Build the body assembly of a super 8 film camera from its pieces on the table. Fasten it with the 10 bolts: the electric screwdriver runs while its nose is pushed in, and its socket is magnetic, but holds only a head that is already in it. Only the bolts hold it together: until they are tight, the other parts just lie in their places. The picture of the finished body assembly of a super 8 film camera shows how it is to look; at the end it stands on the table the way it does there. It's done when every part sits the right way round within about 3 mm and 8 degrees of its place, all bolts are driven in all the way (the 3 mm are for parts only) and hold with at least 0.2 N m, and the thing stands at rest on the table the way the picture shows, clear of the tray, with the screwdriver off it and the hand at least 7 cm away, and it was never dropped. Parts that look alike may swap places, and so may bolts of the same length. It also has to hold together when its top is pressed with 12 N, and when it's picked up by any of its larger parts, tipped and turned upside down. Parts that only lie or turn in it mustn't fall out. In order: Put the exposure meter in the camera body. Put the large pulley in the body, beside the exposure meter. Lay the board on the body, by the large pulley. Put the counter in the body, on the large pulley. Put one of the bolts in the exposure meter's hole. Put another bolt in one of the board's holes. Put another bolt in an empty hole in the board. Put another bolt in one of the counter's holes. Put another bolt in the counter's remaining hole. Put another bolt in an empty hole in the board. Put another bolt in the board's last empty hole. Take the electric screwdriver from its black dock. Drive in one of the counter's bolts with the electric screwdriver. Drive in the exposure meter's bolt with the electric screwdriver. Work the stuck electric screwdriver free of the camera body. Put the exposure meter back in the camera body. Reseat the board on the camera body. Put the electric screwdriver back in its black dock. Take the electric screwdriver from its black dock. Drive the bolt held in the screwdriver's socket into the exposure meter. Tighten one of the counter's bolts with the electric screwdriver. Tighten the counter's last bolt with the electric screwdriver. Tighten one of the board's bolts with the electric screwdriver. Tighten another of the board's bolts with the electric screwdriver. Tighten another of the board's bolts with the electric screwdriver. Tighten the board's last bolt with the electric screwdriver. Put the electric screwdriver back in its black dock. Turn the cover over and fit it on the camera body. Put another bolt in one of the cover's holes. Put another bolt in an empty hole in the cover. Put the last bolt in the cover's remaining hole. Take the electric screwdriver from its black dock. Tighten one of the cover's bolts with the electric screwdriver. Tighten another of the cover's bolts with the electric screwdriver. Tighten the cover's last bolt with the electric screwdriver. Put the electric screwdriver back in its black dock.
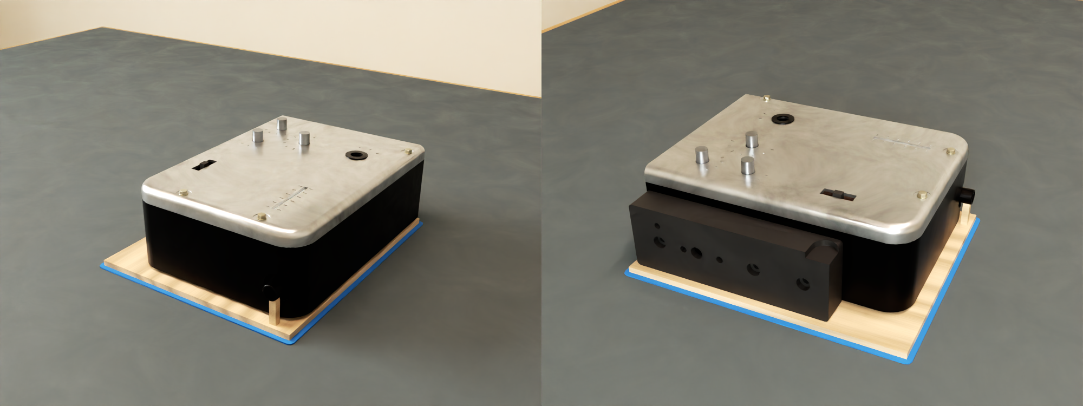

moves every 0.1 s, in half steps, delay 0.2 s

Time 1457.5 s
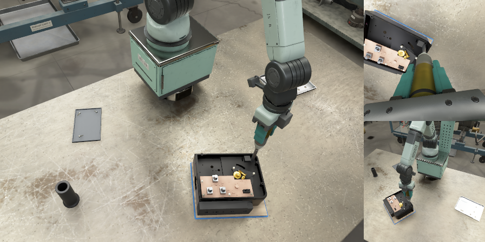C553 R570658356508600496576497565033e539541409

hold
R498496497498500501500
hold
hold
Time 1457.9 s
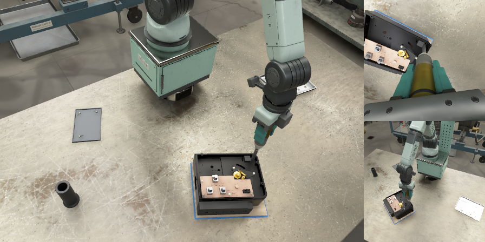C553 R570658356508600495576497565033e538541409

R498496497497502499500
hold
hold
hold
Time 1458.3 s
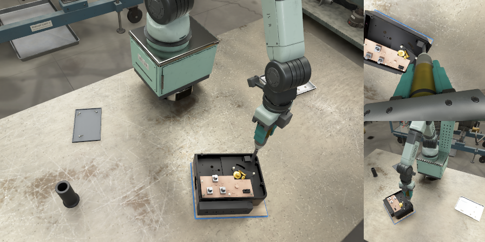C553 R570658356508600495576497565033e539541409

hold
hold
hold
hold
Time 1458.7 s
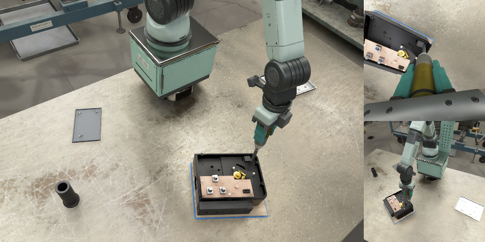C553 R570658356508600495576497564033e539541409

hold
hold
hold
hold
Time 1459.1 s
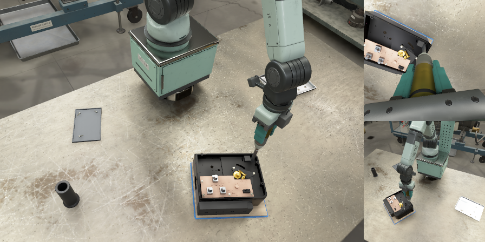C553 R570658356508600495576497564033e539541409

hold
hold
hold
hold
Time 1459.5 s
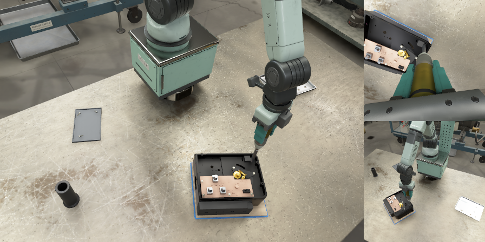C553 R570658356508600495576497565033e538540409

hold
hold
hold
hold
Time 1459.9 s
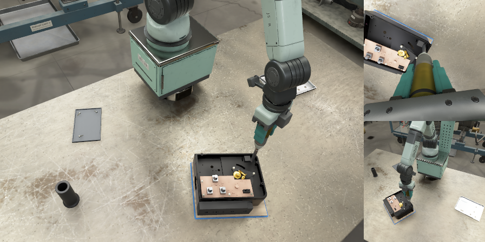C553 R570658356509600495576497565033e538540409

hold
hold
hold
hold
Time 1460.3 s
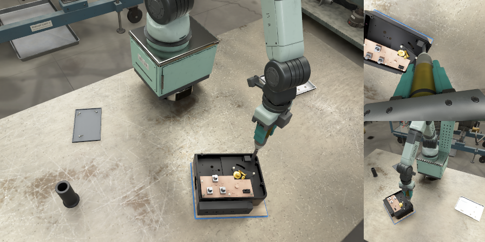C553 R570658356508600495576497565033e538540409

hold
hold
R498500497
R498498497
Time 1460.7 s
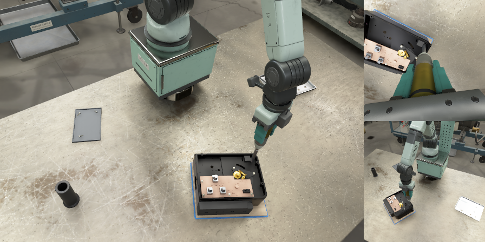C553 R570658356508600495576497565033e538540409

hold
hold
hold
hold
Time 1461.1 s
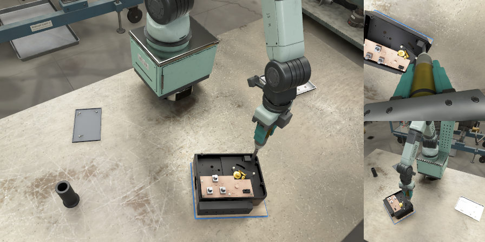C553 R570658356508600495576497565033e538540409

hold
hold
hold
R498498497498500501500
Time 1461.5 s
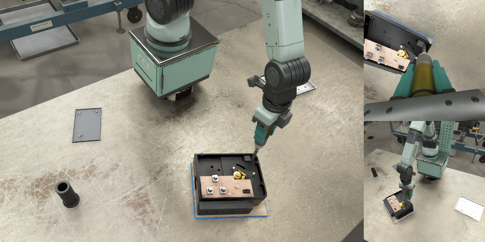C553 R570658356508600495576497565034e538540409

hold
hold
hold
hold
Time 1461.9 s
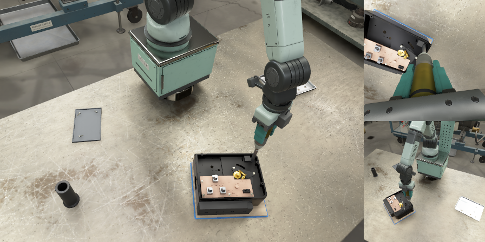C553 R570658356508600495576497565034e538541409

hold
hold
hold
hold
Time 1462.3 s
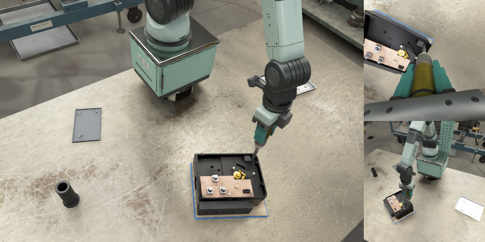C553 R570658356509600495576497565033e538540409

hold
hold
hold
hold
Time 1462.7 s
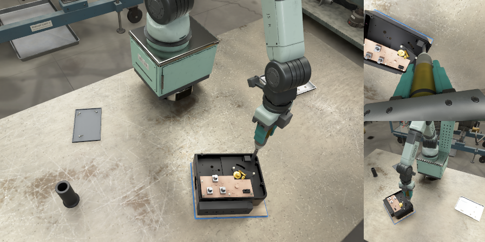C553 R570658356508600495576497565034e538541409

hold
hold
hold
R496498498
